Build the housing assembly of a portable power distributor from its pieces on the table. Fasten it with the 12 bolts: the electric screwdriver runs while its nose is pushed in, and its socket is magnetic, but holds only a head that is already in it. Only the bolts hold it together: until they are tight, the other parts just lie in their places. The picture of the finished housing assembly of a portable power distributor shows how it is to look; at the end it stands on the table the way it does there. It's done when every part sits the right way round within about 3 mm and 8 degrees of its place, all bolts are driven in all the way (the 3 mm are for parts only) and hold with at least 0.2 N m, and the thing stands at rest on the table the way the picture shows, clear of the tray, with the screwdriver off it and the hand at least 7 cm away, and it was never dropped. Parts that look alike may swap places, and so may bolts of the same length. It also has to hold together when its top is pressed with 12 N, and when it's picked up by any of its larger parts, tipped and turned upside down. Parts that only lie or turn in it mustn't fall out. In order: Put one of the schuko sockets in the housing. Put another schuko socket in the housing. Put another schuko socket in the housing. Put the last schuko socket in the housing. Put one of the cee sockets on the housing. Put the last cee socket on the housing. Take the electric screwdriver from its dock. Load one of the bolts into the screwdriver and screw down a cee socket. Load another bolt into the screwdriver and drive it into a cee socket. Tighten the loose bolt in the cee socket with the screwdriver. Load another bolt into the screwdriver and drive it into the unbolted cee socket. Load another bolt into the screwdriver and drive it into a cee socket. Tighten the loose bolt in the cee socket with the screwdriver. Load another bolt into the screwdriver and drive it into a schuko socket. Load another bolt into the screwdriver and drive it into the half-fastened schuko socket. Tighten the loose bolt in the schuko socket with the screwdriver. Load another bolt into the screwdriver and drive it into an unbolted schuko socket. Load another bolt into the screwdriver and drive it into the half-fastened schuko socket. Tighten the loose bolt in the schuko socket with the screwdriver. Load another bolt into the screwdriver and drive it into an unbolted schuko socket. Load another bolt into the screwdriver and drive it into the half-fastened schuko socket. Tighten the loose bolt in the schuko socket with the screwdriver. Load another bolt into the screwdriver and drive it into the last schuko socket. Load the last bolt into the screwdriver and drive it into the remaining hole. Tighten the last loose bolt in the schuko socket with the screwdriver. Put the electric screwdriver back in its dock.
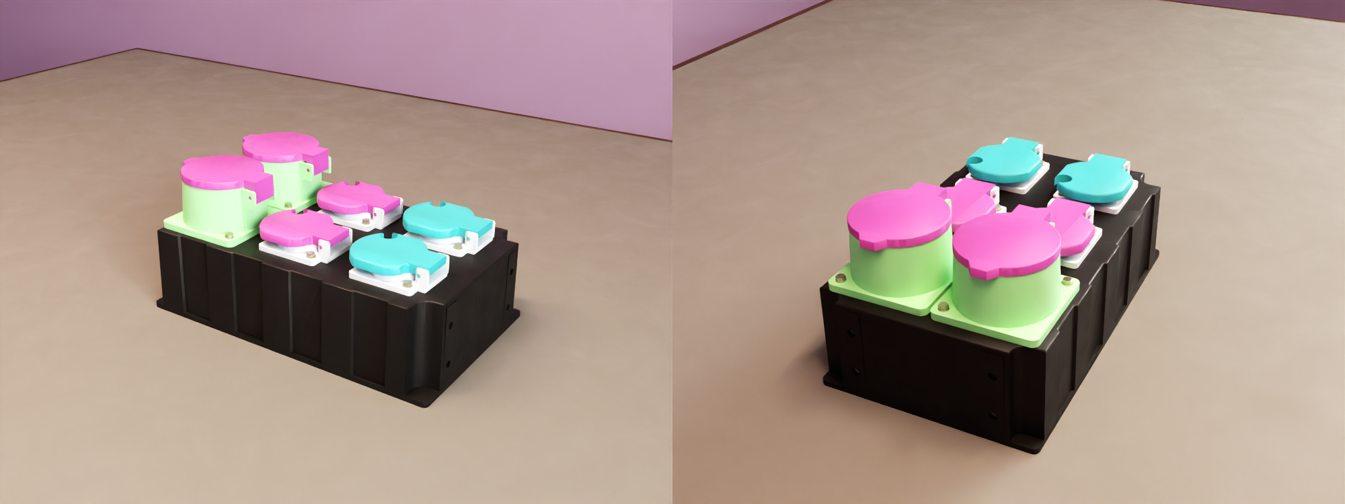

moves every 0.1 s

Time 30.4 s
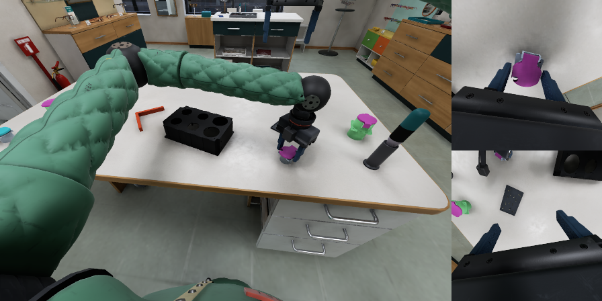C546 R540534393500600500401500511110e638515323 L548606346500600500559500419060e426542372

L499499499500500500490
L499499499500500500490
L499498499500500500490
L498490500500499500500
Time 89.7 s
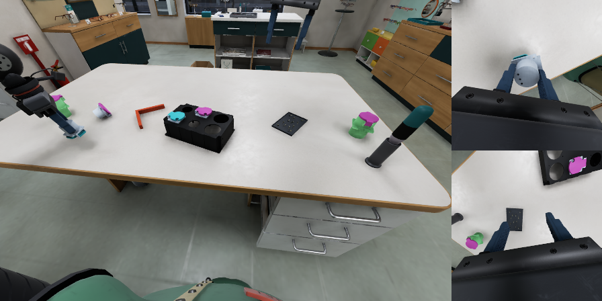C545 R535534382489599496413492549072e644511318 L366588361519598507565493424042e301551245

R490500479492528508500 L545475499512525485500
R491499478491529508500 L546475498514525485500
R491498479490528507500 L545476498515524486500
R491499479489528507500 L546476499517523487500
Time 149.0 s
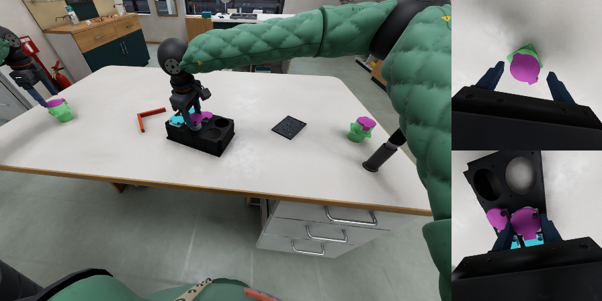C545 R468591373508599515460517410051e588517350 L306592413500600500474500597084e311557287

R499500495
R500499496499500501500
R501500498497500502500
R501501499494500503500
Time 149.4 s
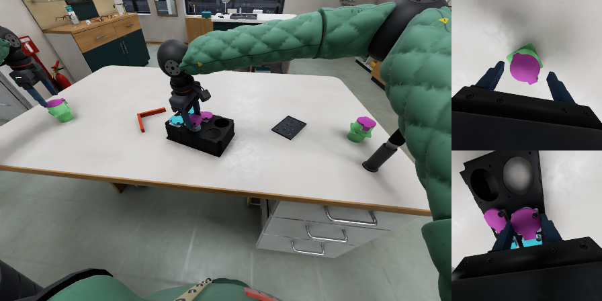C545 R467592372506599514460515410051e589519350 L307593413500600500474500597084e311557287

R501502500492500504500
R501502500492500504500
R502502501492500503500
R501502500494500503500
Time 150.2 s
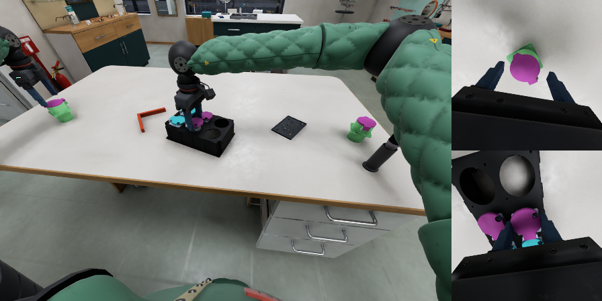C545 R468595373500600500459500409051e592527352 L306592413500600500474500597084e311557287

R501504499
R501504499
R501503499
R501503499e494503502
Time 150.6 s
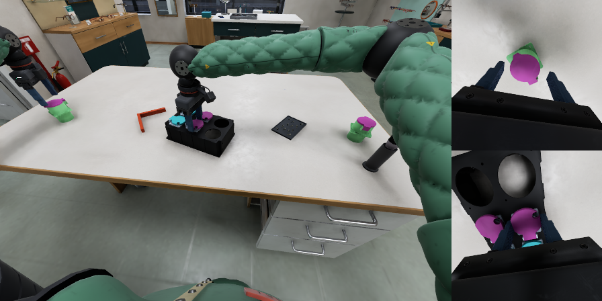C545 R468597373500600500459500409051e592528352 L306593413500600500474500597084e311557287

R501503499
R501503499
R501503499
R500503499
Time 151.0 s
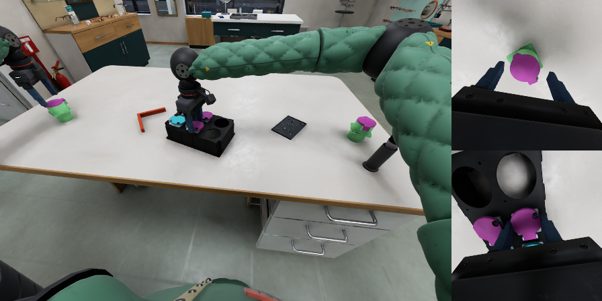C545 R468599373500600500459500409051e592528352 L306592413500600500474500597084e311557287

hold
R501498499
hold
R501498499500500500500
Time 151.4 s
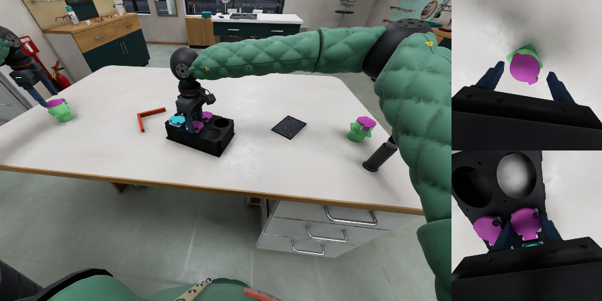C545 R468599373500600500459500409051e592528352 L306593413500600500474500597084e311557287

hold
hold
hold
hold
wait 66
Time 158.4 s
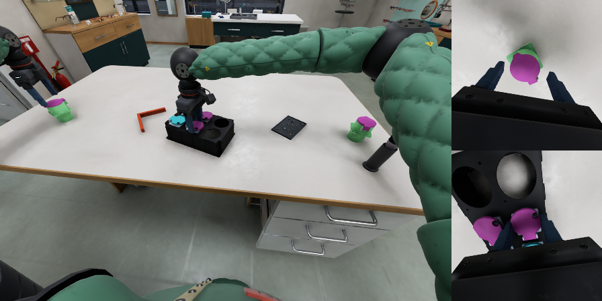C545 R468599373500600500459500409051e592528352 L306592413500600500474500597084e311557287

L503504498
L505510497
L504513497
L502512499
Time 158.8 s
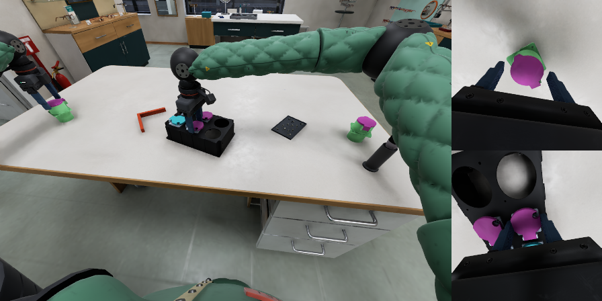C545 R468599373500600500459500409051e592528352 L308597412500600500474500597084e311558286

L501511499500501500500
L501509499
L501504499
hold
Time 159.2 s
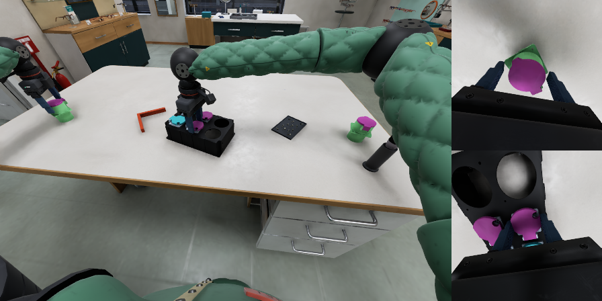C545 R468599373500600500459500409051e592528352 L308601412500600500475500597084e311559286

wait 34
R501499499500500500514 L501498499500500500460
R501499499500500500511 L501498499500500500460
L501498499501500500460
L501497499501500500460
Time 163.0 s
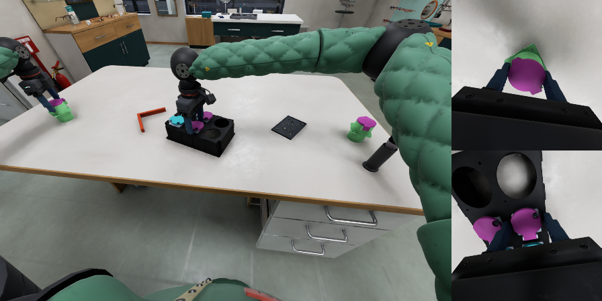C545 R468599373500600499459500409065e592528352 L308601412500600501475499597063e310559285

L501497499500500500490
L501498499500500500490
R501497499 L501496499500500500490
R502488499500501500500 L502487498500501500500
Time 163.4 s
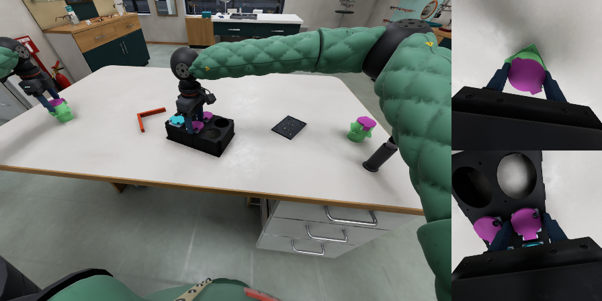C546 R468598373500600499459499409062e592528352 L308601412500600500475500597063e311559285

R504478499500503500522 L504476498500504501500
R512473499500506500500 L511469497500510501500
R522475499500510500500 L521470496500517500500
R535483501500515500500 L532477495500523500500
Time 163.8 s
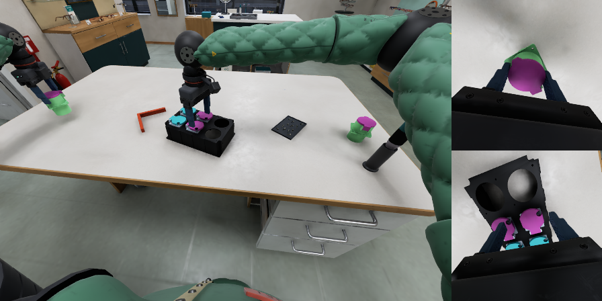C545 R473589373500600499452500413084e597524349 L312591411499600500489500599063e311557286

R545490501500518500500e534495487 L540486494500528500500
R550495501500519500500 L544491492500530500500
R551496501500520500500 L545491491499530500500
R551498501500520500500e538500482 L545491491499530500500
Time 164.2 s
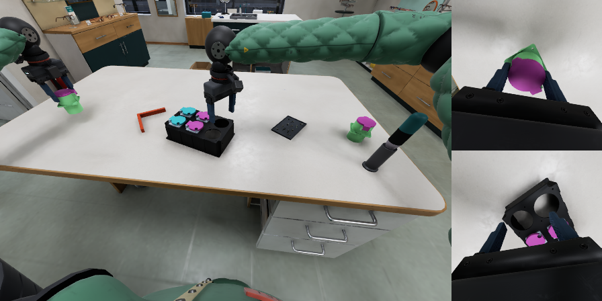C545 R495587374500600500427499432084e615522342 L332587408499600500537500593063e310557286

R551497501500520499500 L546492493500531499500
R552496501500520499500 L547492492500531499500
R551497501500520500500e536503477 L546492492500531500500
R551497501500519500500 L545492492499530500500e506501515
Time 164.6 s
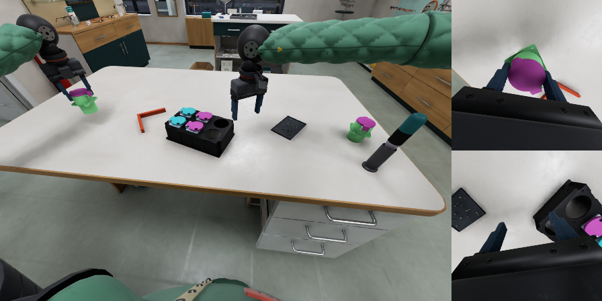C545 R517586375500600500410500457084e632521331 L351584405499600501575500567063e311558288

R551496501500519500500 L546492492499530500500
R551496501500520500500 L546491492500530499500
R551498501500520499500e530505474 L546492491500531499500
R551497501500520499500 L545492491500531500500e509503520
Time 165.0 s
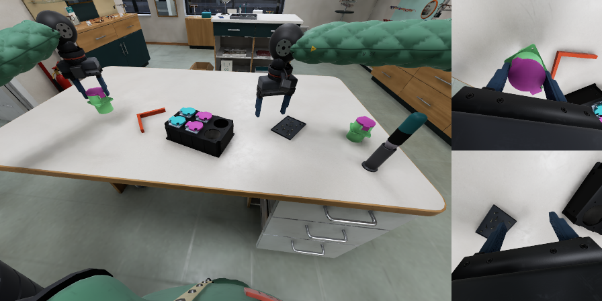C545 R538585376500600500401500485084e648521318 L370582402500600501596500527063e312557293

R551496501500520500500 L545492492500530500500
R553496501500520500500e527505472 L547491492500531500500
R553497501500520500500 L547493491499531500500
R552497501500520500500 L547493491499531500500
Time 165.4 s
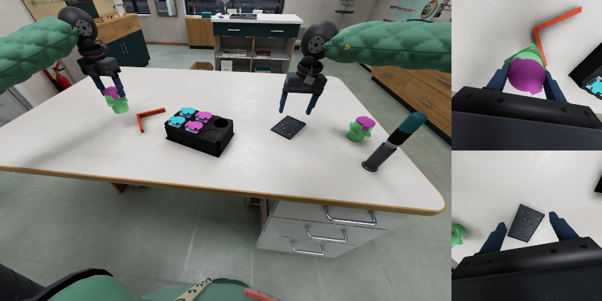C545 R560585377500600500401500515084e661523304 L390580399499600500598501482063e316558301

R552498501500520500500e521506473 L546493491500530499500
R551498501500520499500 L546491491500530499500
R552497501500520499500 L546490491500531500500
R551498501500519500500 L545491492500531500500
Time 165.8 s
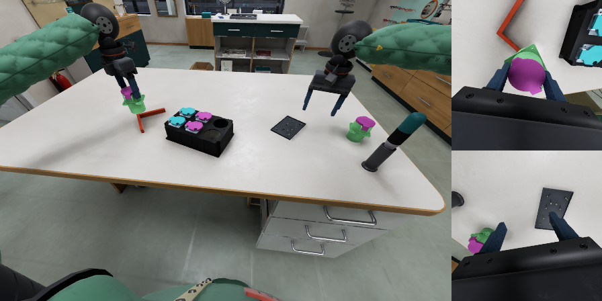C545 R581584378500600500410500543084e671526291 L409577396500600500580500440063e321559310

R551498501500519500500e515506475 L545492492500530500500
R551498501500520500500 L546492491500530500500e520495529
R552496501500520499500e512506477 L547492491500531500500e521487528
R552497501500520499500 L546491492500530499500e523489529
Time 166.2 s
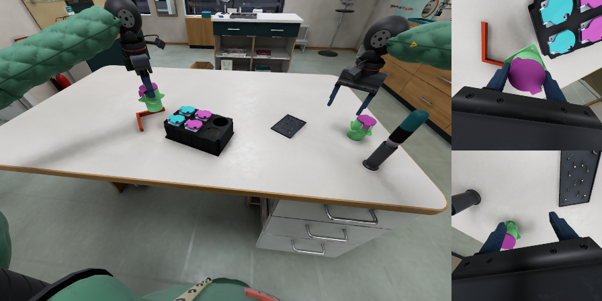C545 R601583379500600499424500565084e677528278 L426574393500600500550500413063e329555321

R551496502501520500500 L545492492499530499500e523484528
R550499501500520500500 L545494491499531500500
R547499501500519500500 L546491492500531500500e528490530
R539506501500518499500e504511490 L545493492500530499500e528485527
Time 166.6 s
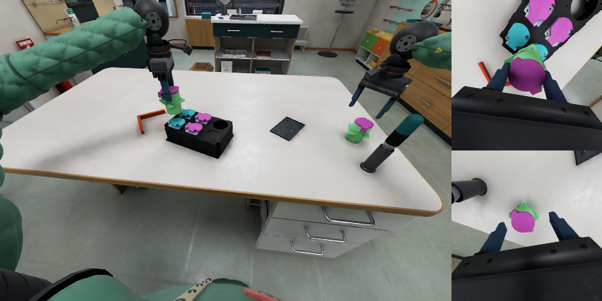C545 R624586380499600500448500586084e682533268 L448574389500600499501499400063e338554333

R529510501500516499500 L544492492500530499500e528483526
R517515500500512499500 L544493491500531500500
R507514500501508500500 L544490492500530499500e534494528
R501515498500505500500 L544493492500530499500e533484524
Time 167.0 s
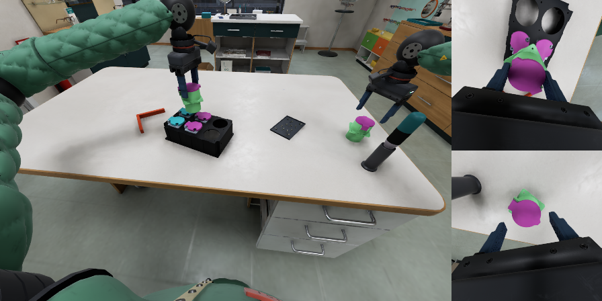C545 R630591380500600500463500593084e683534265 L467569386500600499457499409063e350545343

R499509498e498503506 L544492492500530499500e534482523
L543492492500531500500
R498499499 L540496492500531499500
L532504493500528499500e528506518
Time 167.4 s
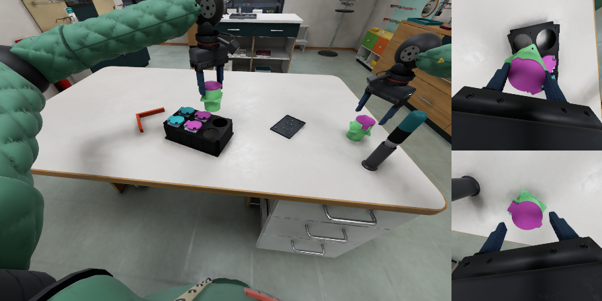C545 R630592380500600499464500593084e683534265 L483567384500600499425499434063e364540353

L523510495500525499500
L512516497500519499500
L504519498500514499500
L499516498500508500500
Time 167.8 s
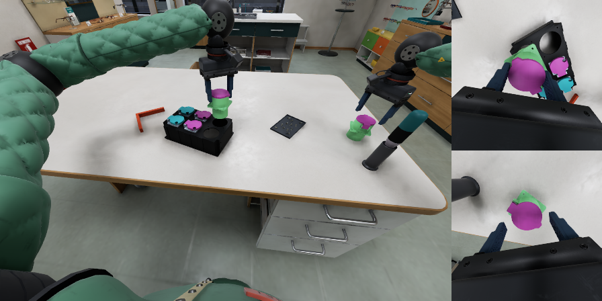C545 R630592380500600499464500593084e683534265 L490575382500600499408500461063e369544356

L499509498500504500500
hold
hold
hold
hold
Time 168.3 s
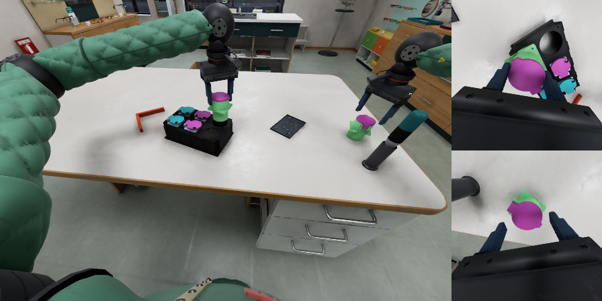C545 R630592380500600499464500593084e683534265 L490577382500600498407500462063e369545356

hold
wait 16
L500500500499500503500e509492504
L502503501497500510500e520479509
L503506501496500512500e525475511
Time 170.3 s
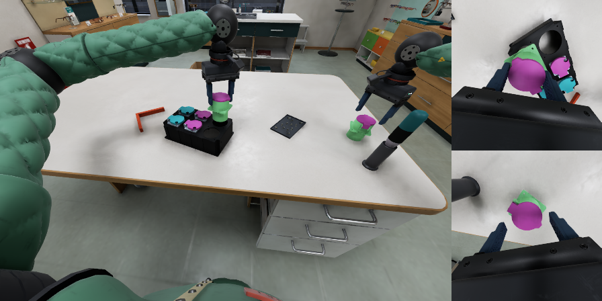C545 R630591380500600499464500593084e683534265 L491578382494600496408493462063e373541357

L502508501497500510500e520482508
L500507500498500506500
Le508499503
hold
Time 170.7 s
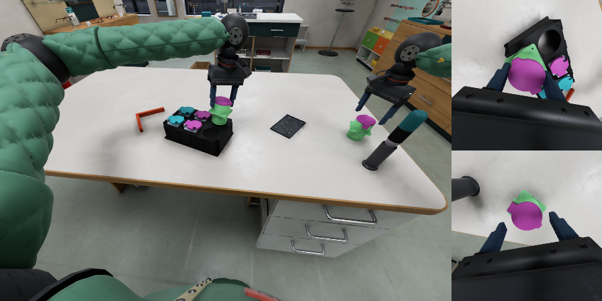C545 R630592380500600499464500593084e682534265 L491581383484598493409482463063e377535359

hold
hold
L499499499
hold
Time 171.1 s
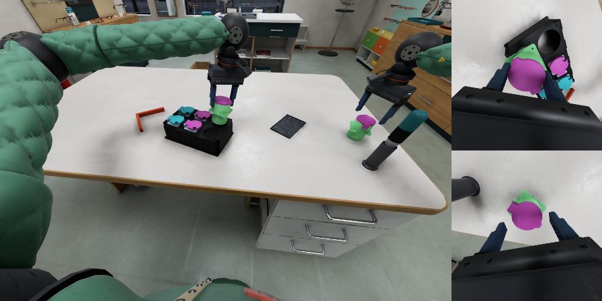C545 R630591380500600499464500593084e683534265 L491581383484598493409482463063e377535359

hold
hold
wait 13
L499501499e503499501
L499503499e503495501
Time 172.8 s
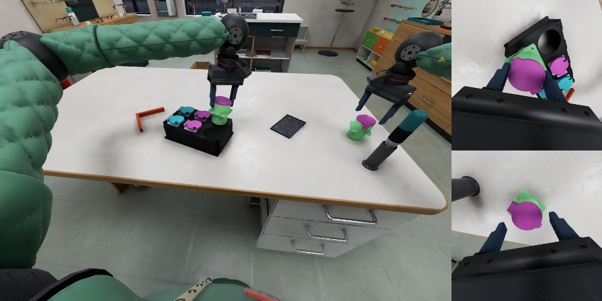C545 R630591380500600499464500593084e683534265 L491581383484598493409482463063e377534359

L501502500e505493501
L503499501e507491502
L502499500501500499500
L500498499502500497500
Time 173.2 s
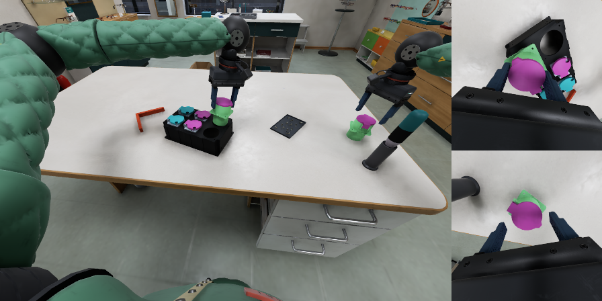C545 R630591380500600500464500593084e683534265 L492583383484598493409483463063e378530358

L497501498502500494500
L496500498503500493500
L496500498503500493500
L497500498502500494500
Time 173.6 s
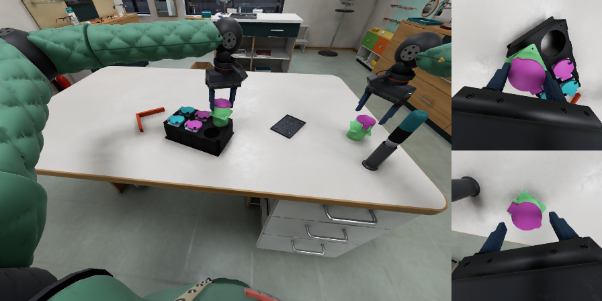C545 R630591380500600499464500593084e683534265 L491583383493600497408492462063e372533356

L497501498502500494500
L497501498502500494500
L497502498502500496500
L498503498e499503500
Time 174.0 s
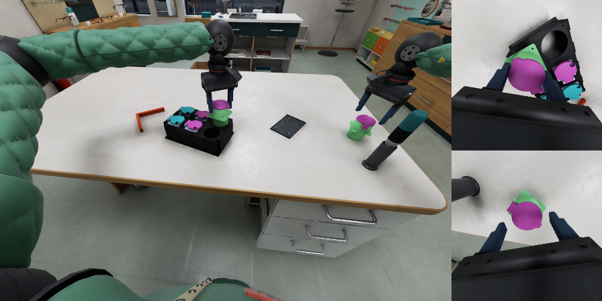C545 R630591380500600499464500593084e683534265 L490585382500600500407500462063e367536354

L499504499
L499504499
L499504499
L498503499
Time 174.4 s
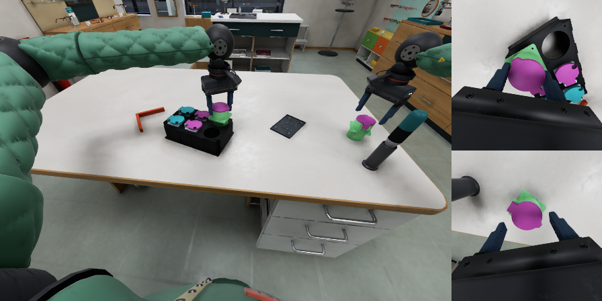C545 R630592380500600499464500593084e683534265 L490587382500600500407500462063e367536354

L498503499
L499503499
L500504499
L500504499
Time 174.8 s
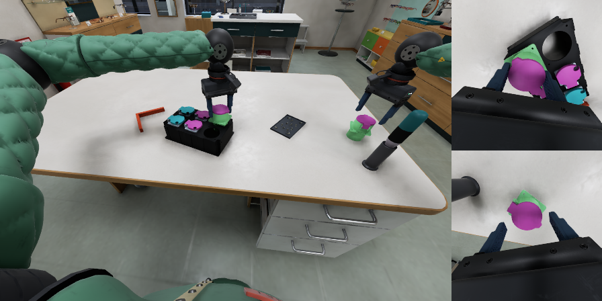C545 R630591380500600499464500593084e683534265 L490589382500600500407500462063e367538354

L499503499
L498503499
L499503499
L499503499
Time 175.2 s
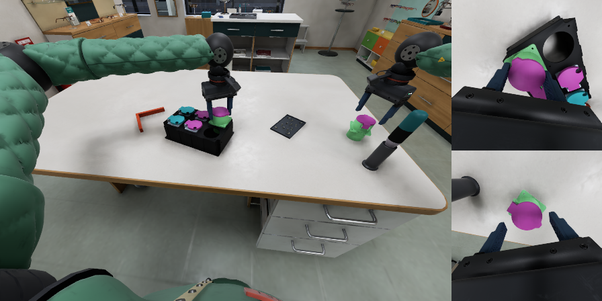C545 R630591380500600499464500593084e683534265 L490592382500600500407500462063e367539354

L499503500
L499504500
L499502499
L499498499
